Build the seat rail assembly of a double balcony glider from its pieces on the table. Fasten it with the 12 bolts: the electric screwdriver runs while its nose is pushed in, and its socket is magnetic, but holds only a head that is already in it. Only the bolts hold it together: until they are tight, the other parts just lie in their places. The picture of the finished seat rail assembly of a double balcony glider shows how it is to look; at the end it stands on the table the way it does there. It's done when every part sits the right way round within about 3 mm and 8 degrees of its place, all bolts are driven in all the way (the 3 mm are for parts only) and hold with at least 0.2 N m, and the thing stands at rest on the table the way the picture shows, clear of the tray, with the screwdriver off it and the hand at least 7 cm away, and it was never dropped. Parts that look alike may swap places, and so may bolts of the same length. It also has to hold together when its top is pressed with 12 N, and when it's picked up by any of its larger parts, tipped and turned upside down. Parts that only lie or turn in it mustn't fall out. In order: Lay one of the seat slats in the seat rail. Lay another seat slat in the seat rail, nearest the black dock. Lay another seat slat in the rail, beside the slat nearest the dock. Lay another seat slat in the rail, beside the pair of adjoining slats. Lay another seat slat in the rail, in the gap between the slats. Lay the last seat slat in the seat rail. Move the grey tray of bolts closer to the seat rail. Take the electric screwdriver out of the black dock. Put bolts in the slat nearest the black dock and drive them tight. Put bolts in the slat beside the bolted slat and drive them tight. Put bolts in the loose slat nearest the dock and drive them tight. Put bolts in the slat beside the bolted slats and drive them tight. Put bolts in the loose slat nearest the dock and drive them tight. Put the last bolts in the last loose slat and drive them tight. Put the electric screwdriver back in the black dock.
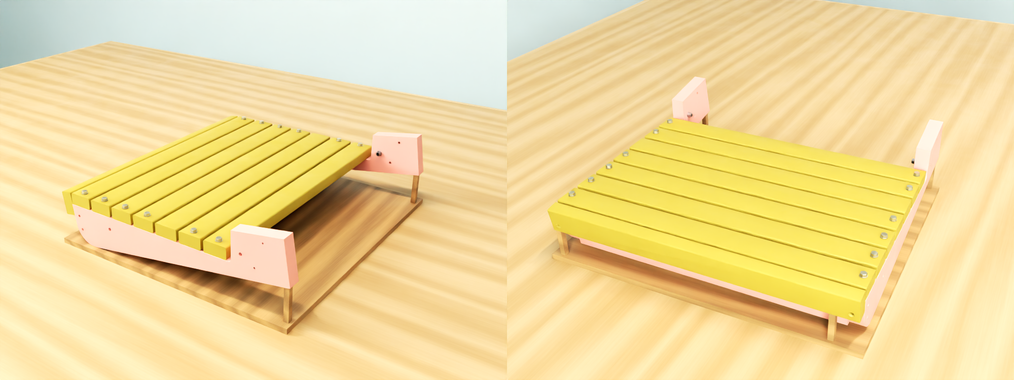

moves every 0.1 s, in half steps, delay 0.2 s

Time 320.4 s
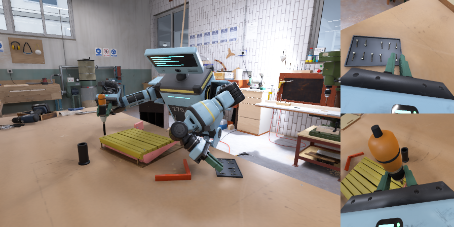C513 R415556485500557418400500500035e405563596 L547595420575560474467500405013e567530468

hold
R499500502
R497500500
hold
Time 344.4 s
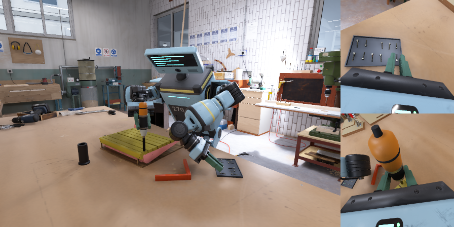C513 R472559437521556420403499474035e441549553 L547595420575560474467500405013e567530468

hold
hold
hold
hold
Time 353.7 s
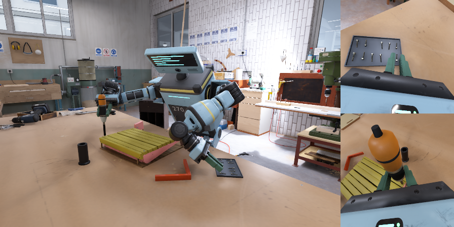C513 R415557485499557418400499500035e402555600 L547595420575560474467500405013e567530468

hold
R500502500
R500506500
R500508500
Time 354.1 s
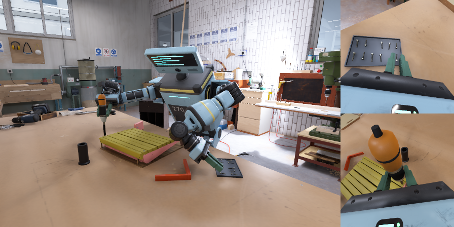C513 R415557485499557418400499500035e401555600 L547595420575560474467500405013e567530468

R500508500
R500508500
hold
R500510500
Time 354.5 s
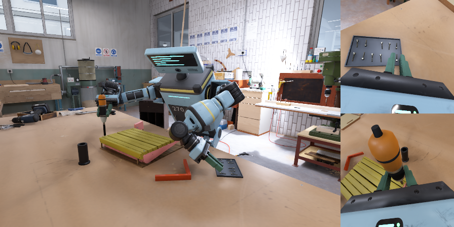C513 R415557485499557418400499500035e401555601 L547595420575560474467500405013e567530468

hold
R501508498
R501508498
R501510498
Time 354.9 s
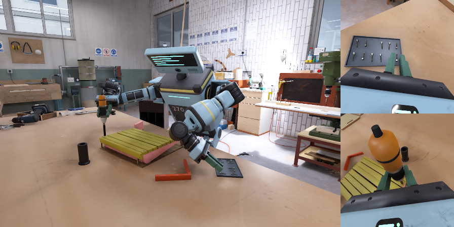C513 R415558485499557418400499500035e401555601 L547595420575560474467500405013e567530468

R500510500
R500510500
hold
R501510498
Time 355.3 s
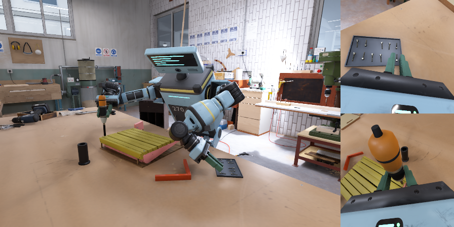C513 R415558485499556417400499500035e401556601 L547595420575560474467500405013e567530468

hold
R501512498
hold
hold
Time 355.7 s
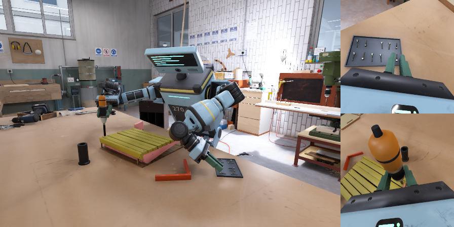C513 R415558485499557418400499500035e401556601 L547595420575560474467500405013e567530468

hold
R498510499
R498512499
hold
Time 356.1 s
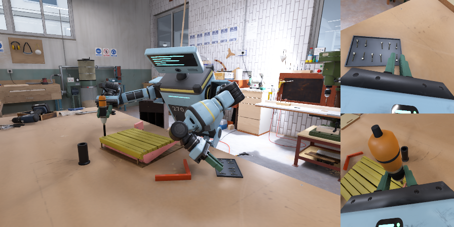C513 R415558485499557418400499500035e401556601 L547595420575560474467500405013e567530468

hold
hold
hold
R501512498
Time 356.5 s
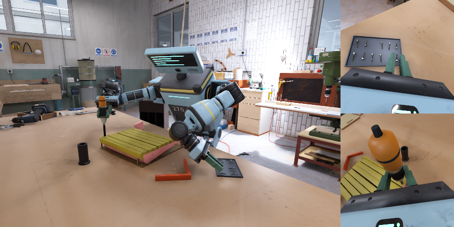C513 R415559485499557418400500500035e402556601 L547595420575560474467500405013e567530468

hold
hold
hold
hold
